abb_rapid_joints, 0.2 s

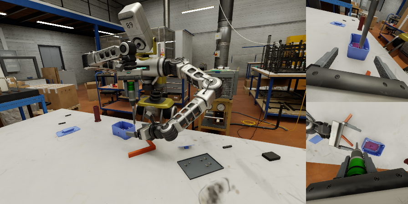R joints 100 -3 -82 83 -81 98 -113, 377 95 252, 0 0 -100, 34 -94 0, 35. L joints 63 51 -98 85 -17 63 -116, 383 108 72, -25 -94 -24, -97 25 0, 100. Torso joints 369. Base. Camera 934 491 406, -86 -44 -28, -44 90 -5
T_ROB_R: MoveAbsJ [99.7,-2.7,-82.1,82.9,-81.2,98.4,-112.8], vmax, fine, tool0;
T_ROB_R: g_MoveTo 34.6;
T_ROB_L: MoveAbsJ [63.2,51.3,-97.8,84.5,-16.7,62.6,-116.5], vmax, fine, tool0;
T_ROB_L: g_MoveTo 99.8;
Set_torso [369.2];
Set_base [0.0,0.0,0.0];

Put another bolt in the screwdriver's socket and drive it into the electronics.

T_ROB_R: MoveAbsJ [99.1,2.8,-82.3,93.2,-80.4,97.5,-99.3], vmax, fine, tool0;
T_ROB_R: g_MoveTo 24.6;
T_ROB_L: MoveAbsJ [66.4,48.8,-100.8,88.5,-23.0,56.6,-111.7], vmax, fine, tool0;
T_ROB_L: g_MoveTo 89.8;
